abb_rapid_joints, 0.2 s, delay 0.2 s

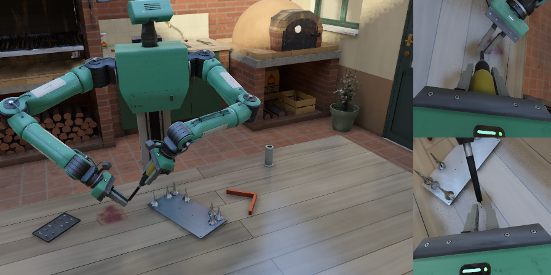R joints 73 55 -100 98 -65 33 125, 597 -192 864, 18 69 -71, 97 -26 -1, 14. L joints 74 15 -80 77 102 -66 -22, 621 -99 968, -16 -59 -79, -95 -13 29, 34. Torso joints 671. Base. Camera 1768 -149 1637, -88 21 -42, 24 97 -2
T_ROB_R: MoveAbsJ [73.0,54.9,-99.6,97.5,-64.8,33.4,124.7], vmax, fine, tool0;
T_ROB_R: g_MoveTo 13.9;
T_ROB_L: MoveAbsJ [74.2,15.3,-79.7,76.9,101.9,-66.0,-22.4], vmax, fine, tool0;
T_ROB_L: g_MoveTo 34.4;
Set_torso [670.7];
Set_base [0.0,0.0,0.0];

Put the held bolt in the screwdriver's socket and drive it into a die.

T_ROB_R: MoveAbsJ [73.1,57.3,-98.7,98.3,-63.5,35.0,122.9], vmax, fine, tool0;
T_ROB_L: MoveAbsJ [76.3,17.9,-79.3,78.0,101.9,-69.6,-22.4], vmax, fine, tool0;
T_ROB_L: g_MoveTo 0.4;
